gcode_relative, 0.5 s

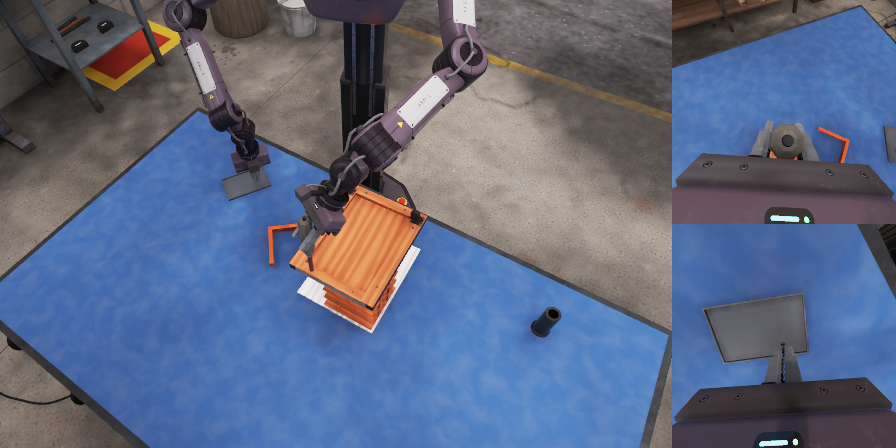R 335 -276 39, 0 0 -100, -56 83 0, 2. L 699 12 321, 39 -45 -80, -77 -64 0, 29. Base. Camera 1208 247 1186, -54 -16 -83, -23 97 -4

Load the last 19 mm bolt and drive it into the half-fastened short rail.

T1 G91 G1 X0.0 Y0.0 Z0.0 A0.0 B0.0 C0.0 S4.5
T2 G91 G1 X-0.2 Y-0.2 Z-1.5 A0.0 B0.0 C0.0 S0.1
